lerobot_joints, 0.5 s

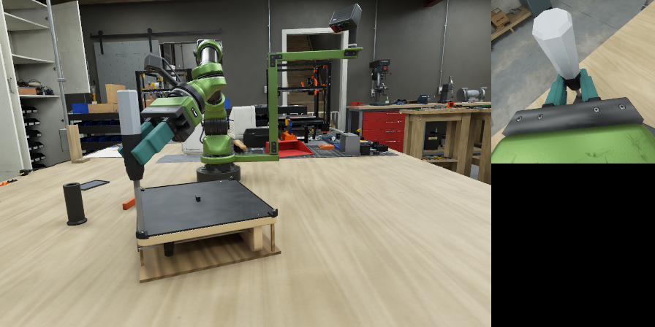R joints -6 40 1 72 -76 45 -107, 663 -46 224, 68 -48 -55, -58 -82 0, 28. Camera 1141 149 301, -98 -4 -20, -3 100 -3
{"j1.pos": -5.9, "j2.pos": 39.9, "j3.pos": 1.0, "j4.pos": 72.4, "j5.pos": -76.2, "j6.pos": 44.6, "j7.pos": -107.2, "grip.pos": 30}

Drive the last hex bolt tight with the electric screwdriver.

{"j1.pos": -5.6, "j2.pos": 39.9, "j3.pos": 1.3, "j4.pos": 72.4, "j5.pos": -75.5, "j6.pos": 44.7, "j7.pos": -107.8, "grip.pos": 0}
